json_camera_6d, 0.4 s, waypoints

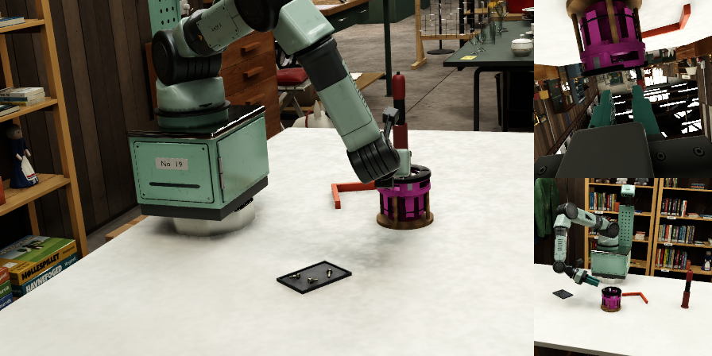R 248 -22 1587, 29 6 96, -96 0 29, 24. Camera 603, -8 -95 -29
{"arm": {"position": [0.248, -0.022, 1.587], "rotation": [-0.018, 0.998, -0.057, -0.957, -0.001, 0.291], "gripper": 0.024}}

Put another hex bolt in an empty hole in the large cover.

{"arm": {"position": [0.191, 0.016, 1.533], "rotation": [-0.116, 0.857, -0.502, -0.971, 0.009, 0.240], "gripper": 0.024}}
